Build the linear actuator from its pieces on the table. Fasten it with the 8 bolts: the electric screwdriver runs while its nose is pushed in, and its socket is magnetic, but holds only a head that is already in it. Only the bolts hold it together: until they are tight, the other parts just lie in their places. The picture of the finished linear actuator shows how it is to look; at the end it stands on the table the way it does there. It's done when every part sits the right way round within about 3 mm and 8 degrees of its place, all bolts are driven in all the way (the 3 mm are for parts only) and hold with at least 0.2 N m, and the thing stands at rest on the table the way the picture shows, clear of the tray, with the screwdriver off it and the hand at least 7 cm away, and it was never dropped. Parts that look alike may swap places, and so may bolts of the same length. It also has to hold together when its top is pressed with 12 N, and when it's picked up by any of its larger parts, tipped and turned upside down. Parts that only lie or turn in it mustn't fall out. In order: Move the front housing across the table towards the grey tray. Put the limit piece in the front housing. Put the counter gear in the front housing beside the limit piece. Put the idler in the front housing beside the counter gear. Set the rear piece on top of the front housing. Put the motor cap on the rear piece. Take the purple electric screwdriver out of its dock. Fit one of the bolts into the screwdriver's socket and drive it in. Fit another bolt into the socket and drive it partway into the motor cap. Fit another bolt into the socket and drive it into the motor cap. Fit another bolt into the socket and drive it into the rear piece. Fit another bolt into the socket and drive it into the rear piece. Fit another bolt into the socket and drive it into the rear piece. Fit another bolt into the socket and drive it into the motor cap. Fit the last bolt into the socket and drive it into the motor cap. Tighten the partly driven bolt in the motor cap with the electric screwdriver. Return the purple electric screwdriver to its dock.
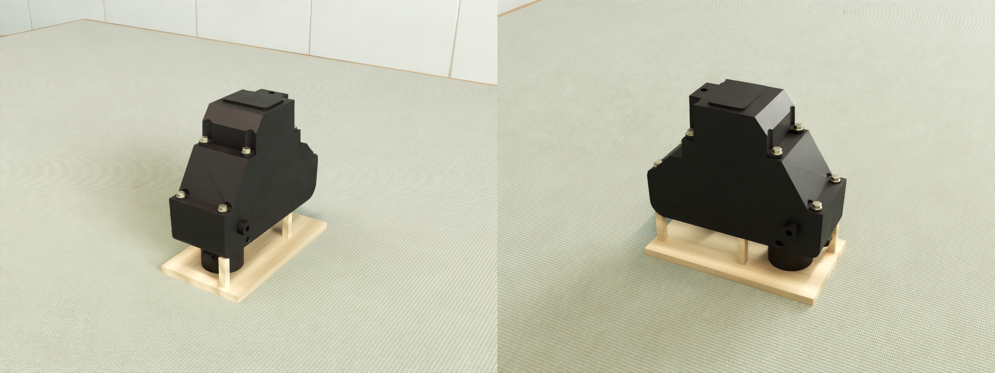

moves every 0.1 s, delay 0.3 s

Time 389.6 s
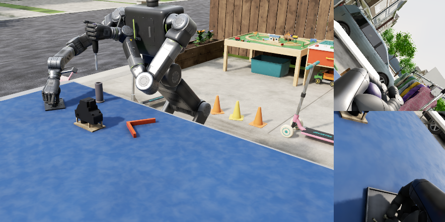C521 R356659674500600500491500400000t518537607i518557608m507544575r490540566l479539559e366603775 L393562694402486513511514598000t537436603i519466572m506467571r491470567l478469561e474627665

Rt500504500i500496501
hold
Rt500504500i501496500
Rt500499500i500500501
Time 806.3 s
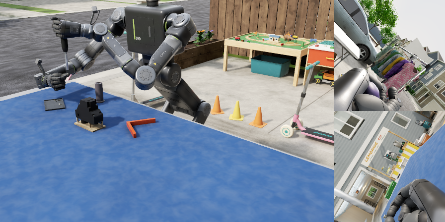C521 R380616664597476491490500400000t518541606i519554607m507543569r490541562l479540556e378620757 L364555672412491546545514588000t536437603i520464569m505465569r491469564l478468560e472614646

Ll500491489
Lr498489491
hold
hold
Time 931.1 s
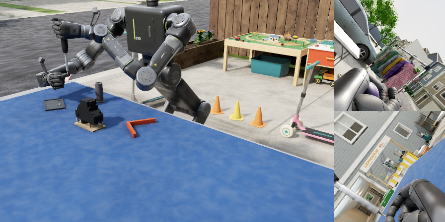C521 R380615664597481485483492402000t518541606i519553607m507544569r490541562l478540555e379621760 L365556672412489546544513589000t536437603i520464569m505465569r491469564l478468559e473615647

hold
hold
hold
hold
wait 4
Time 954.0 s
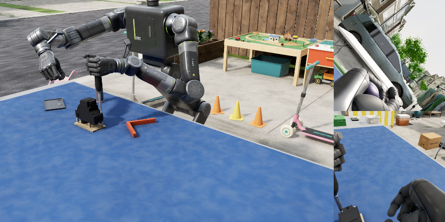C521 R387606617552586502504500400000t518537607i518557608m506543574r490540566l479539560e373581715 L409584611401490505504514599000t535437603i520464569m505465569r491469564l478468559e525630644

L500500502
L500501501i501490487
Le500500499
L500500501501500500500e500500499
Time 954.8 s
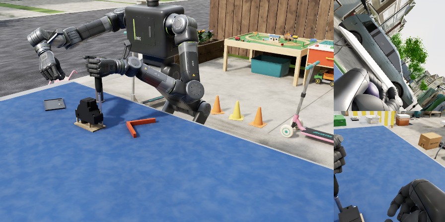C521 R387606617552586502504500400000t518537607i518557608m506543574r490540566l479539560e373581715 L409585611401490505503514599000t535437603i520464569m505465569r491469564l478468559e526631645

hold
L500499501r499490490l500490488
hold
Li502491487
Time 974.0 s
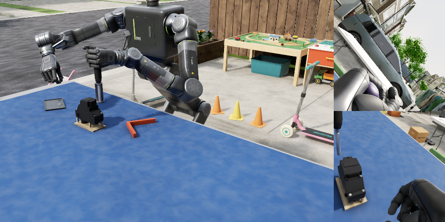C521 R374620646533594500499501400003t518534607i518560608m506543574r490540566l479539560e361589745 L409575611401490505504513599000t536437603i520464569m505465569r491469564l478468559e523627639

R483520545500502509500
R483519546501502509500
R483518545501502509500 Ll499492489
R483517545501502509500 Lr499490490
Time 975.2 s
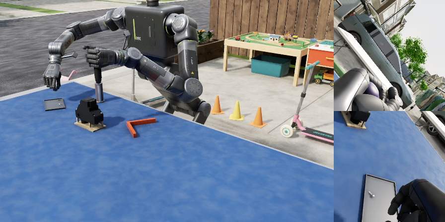C521 R354646693500600499491499400003t518534607i518560608m506543574r490540566l479539560e363585794 L409575611401490505504514599000t535437603i520464569m505465569r491469564l478468559e523627639

hold
hold
R501499500
hold
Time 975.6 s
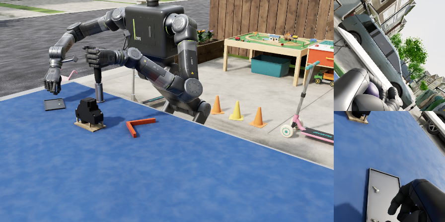C521 R354650694500600499491499400003t518534607i518560608m506543574r490540566l479539560e363586794 L409576611401490505504513599000t535437603i520464569m505465569r491469564l478468559e523627639

hold
hold
hold
Ll501492489
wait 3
Lr499490491
hold
Lm501490492
Li502491486
hold
Ll500492490
Lm500490492
hold
hold
Lm499491492
hold
Lr498490490
R501501500
R500506499500499501500 Ll499492490
R501512499 Lr499490490
R501517499500498500500
R501517499500498500500
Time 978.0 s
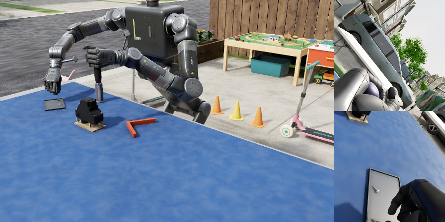C521 R354650693500600499491499400003t518534607i518560608m506543574r490540566l479539560e363586794 L409576611401490505504513599000t536437603i520464569m505465569r490469564l478468559e523627639

R501514500500497500500
R501507499500493501500
R501502497500487500500
R501499496500482500500
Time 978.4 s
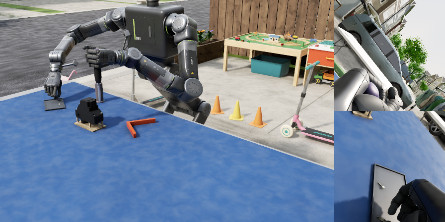C521 R354656693500600500493500400003t518534607i518560608m506543574r490540566l479539560e364589792 L409576611401490505504513599000t536437603i520464569m505465569r491469564l478468559e523627639

R501499495500480500500 Li501490487
R502499496500479500500 Lr500490490
R502498496500479500500 Ll500492489
R502498496500479500500
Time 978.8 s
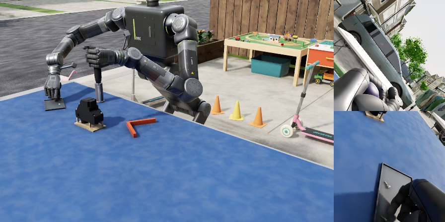C521 R354659692500600500509500400003t518534607i518560608m506543574r490540566l479539560e363590789 L409575611401490505503513599000t536437603i520464569m505465569r491469564l478468559e523627639

R503498496500479500500
R503498496500479500500
R504498496500479500500 Lm501490492
R504498497500480501500
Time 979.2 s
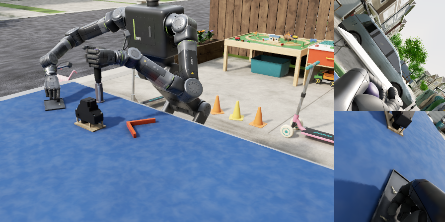C521 R354659690500600500537500407003t518534607i518560608m506543574r490540566l479539560e362593784 L409576611401490505503513599000t535437603i520464569m505465569r491469564l478468559e523627639

R504498497500481501500t500502500i500498500 Lr499490490
R502494498t500502499i500498499l500500499e497497490
R502489500500500500500t500505498i500496498m500500498r500500498l500501498 Ll500492489
R502487501500511500500t501506497i501494497m500500497r500500497l501500497
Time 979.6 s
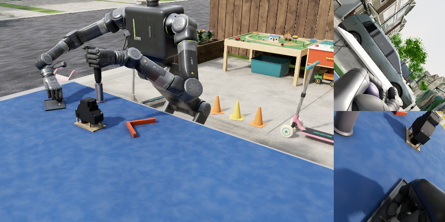C521 R355659689500600500562500421003t518534607i518560608m506543574r490540566l479539560e362595777 L409576611401490505503513599000t535437603i520464569m506465569r491469564l478468559e523627639

R502491502500517500500m500500497r500500497l501500497 Lm499491491
R502495502500521500500m500500497r500500497l501500497
R501496502500521500500t499496502i499503502m500500499r500500499l500500499
R501495501500521500500t499496502m500500502r500500502l500500503
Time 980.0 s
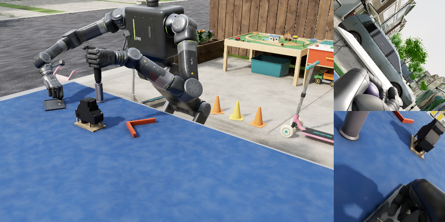C521 R356655688499600500565500424000t518539605i519556607m506543572r490540564l479539558e361593776 L409576611401490505504513599000t535437603i520464569m506465569r491469564l478468559e523627639

R502495501500521500500t499497502r500501504 Lm500490492
R502496501500521500500m500500502l500500503
R502496501499521500500m500500502r500500502
R502495501499521500500
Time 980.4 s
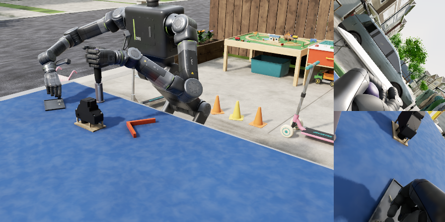C521 R356654689500600500541500409000t518538605i519556607m506543571r490540563l479539557e361591783 L409576611401490505504513599000t535437603i520464569m505465569r491469564l478468559e523627639

R502495502500521500500
R502496502500521500500
R502497502500521500500
R502496501500521500500
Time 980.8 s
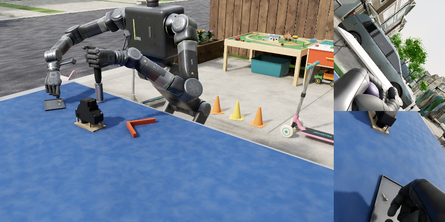C521 R356653689500600500513500401000t517537606i518557608m506543574r490540566l479539560e362589788 L409576611401490505504513599000t535437603i520464569m505465569r491469564l478468559e523627639

R501496501500521500500
R501495501500521500500 Ll501492490
R501496502500521500500e501503499
R502495502500522500500
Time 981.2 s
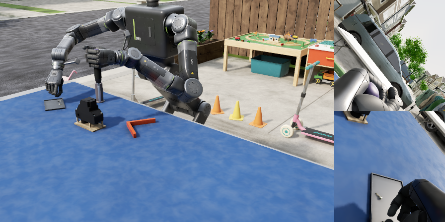C521 R357652690500600500484500401000t517537606i518557608m506543574r490540566l479539560e363589791 L409576611401490505504513599000t535437603i520464569m505465569r491469564l478468559e523627639

R502495501500521500500
R502495501500521500500
R501496501500521500500 Li502491486
R501497501500521500500
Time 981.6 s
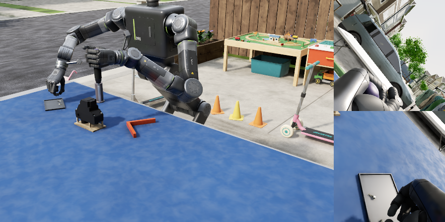C521 R357650690500600500457500410000t517537606i518557608m506543574r490540566l479539560e363591791 L409575611401490505504513599000t535437603i520464569m505465569r491469564l478468559e523627639

R501497500501521501500 Ll500492490
R502498500501521500500 Lr498490490
R502498500500521500500
R501499501500521500500
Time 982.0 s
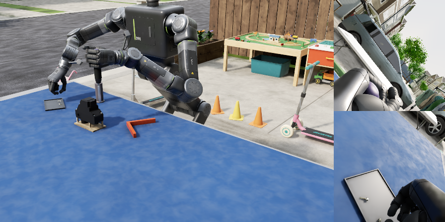C521 R357649691500600499433500426000t517537606i518557608m506543574r490540566l479539560e364594788 L409576611401490505503513599000t536437603i520464569m505465569r491469564l478468559e523627639

R501499500501520501500
R501499500501521500500
R501499500500521500500 Lr499490490
R501500501500521500500e503509481
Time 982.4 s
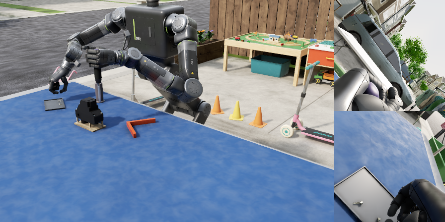C521 R357649691500600499414500449000t517537606i518557608m506543574r490540566l479539560e365600782 L409576611401490505503513599000t536437603i520464569m505465569r490469564l478468559e523627639

R501501500500521501500
R501500500501521501500
R501501501501521500500 Ll499492490
R501500501500520500500 Lr500490490
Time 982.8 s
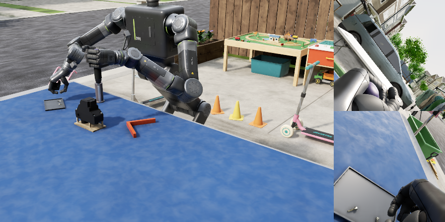C521 R357649691501600500403500476000t517537606i518557608m506543574r490540566l479539560e367605775 L409576611401490505503513599000t536437603i520464569m505465569r491469564l478468559e523627639

R501500501500520500500
R501500501500520500500 Li501490486
R501500500500521500500e496493479
R501501499500521500500e483472478
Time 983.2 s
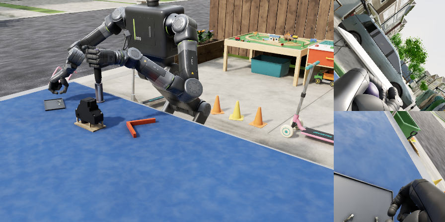C521 R357649691500600500400500504000t517537606i518557608m506543574r490540566l479539560e369609768 L409576611401490505503513599000t536437603i520464569m505465569r491469564l478468559e523627639

R499500500501521500500e477460478
R499500502501521500500e481463479
R500499502500521500500e487469480
R501499501500521500500e492475481
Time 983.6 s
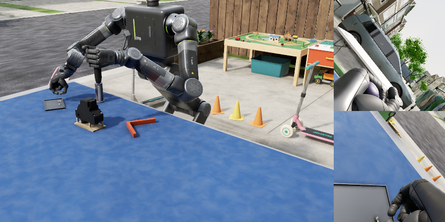C521 R358650690500600499405500532000t517537606i518557608m506543574r490540566l479539560e367607760 L409575611401490505503513599000t535437603i520464569m505465569r491469564l478468559e523627639

R501499501500521500500e495480482 Ll500492490
R501500500500521500500e497485483 Lr499490490
R501500500500520500500e498488485
R500499500500516499500
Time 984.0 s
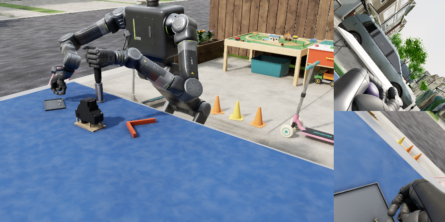C521 R357650691500600500419500558000t517537606i518557608m506543574r490540566l479539560e361594752 L409575611401490505503513599000t535437603i520464569m505465569r491469564l478468559e523627639

R500498500500511499500e500494493
R501499500500506500500
hold
R501499501500501500500
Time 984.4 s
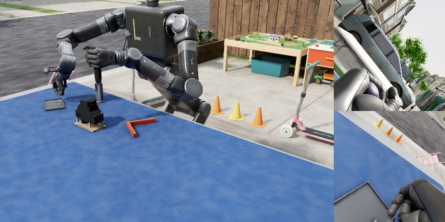C521 R357651691500600500437500578000t517537606i518557608m506543574r490540566l479539560e361589746 L409576611401490505503513599000t535437603i520464569m505465569r491469564l478468559e523627639

hold
hold
hold
hold
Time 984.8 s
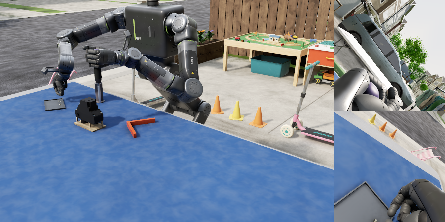C521 R357651690500600500441500581000t517537606i518557608m506543574r490540566l479539560e361588745 L409576611401490505503513599000t535437603i520464569m505465569r491469564l478468559e523627639

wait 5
Lr498490491
R501501501500499500500
R501504501e499497499
R501509501500498500500e499494498
R500512501500497500500 Lr499490490
R500514501500496500500
R501513501
